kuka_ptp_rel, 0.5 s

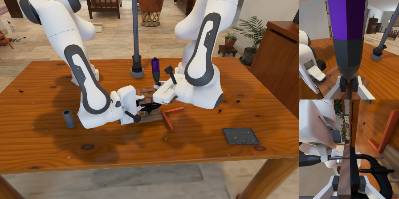R joints 3 40 19 118 79 81 -65, 473 17 133, -40 92 0, 0 0 -100, 34. L joints -8 25 19 124 56 93 35, 440 97 205, -63 -76 -14, -77 63 6, 11. Camera 1118 3 669, -78 6 -63, 7 100 1

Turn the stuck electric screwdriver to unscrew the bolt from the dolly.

R: GRIP(1.1)
L: PTP_REL {A1 -1.83, A2 -7.96, A3 0.32, A4 12.48, A5 17.56, A6 -8.88, A7 -3.62}
L: GRIP(0.0)
